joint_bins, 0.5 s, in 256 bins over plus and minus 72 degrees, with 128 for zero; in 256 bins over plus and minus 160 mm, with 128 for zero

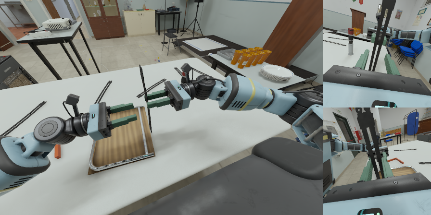R joints 95 59 -72 115 -17 36 -86, 462 -82 251, 1 100 0, 100 -1 0, 27. L joints 87 42 -66 113 139 -28 110, 461 -17 225, 0 -100 0, -100 0 1, 45. Torso joints 356. Base. Head -21 47. Camera 206 -28 496, 64 -24 -73, -35 -94 0

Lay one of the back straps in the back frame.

128 128 128 128 128 128 128 50 131 118 123 125 123 135 131 89 128 128 128 128 128 128
